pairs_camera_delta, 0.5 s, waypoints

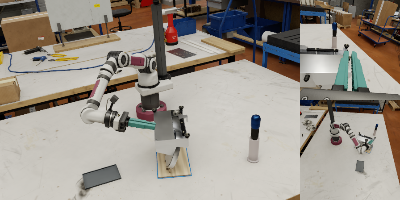R 8 96 1106, 98 16 -9, -15 41 -90, 6. Camera 818, -10 -89 -45

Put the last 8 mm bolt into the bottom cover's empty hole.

position x=+5 y=+30 z=+15 rotation rx=+2.4 ry=+3.0 rz=-3.5 grip=-6
